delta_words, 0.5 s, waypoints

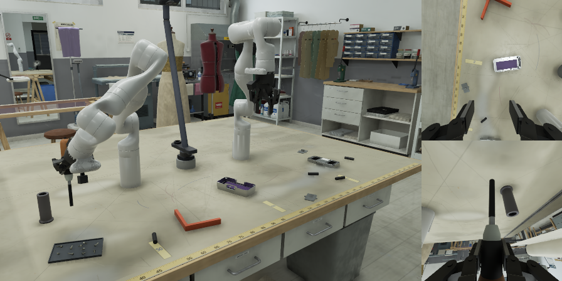R -484 396 1078, -55 63 55, -75 -8 -65, 30. L 210 234 1325, 0 100 0, -71 0 71, 58. Camera 599, 0 27 96, 100 0 0

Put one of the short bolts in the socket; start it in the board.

R right 133 down 42 away 8 tipnear 9 cw 14 tipright 8 close 14 L left 74 up 11 near 52 ccw 7
